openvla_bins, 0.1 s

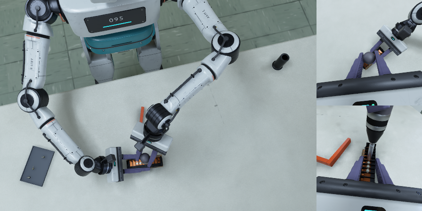R -52 235 1233, 82 7 57, 12 95 -28, 38. L -50 196 1089, -20 64 75, -90 -42 12, 35. Base. Camera 1278, 1 -28 -96

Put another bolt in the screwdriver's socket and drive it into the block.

128 128 128 128 128 128 57 128 128 129 128 128 128 52 128 128 128
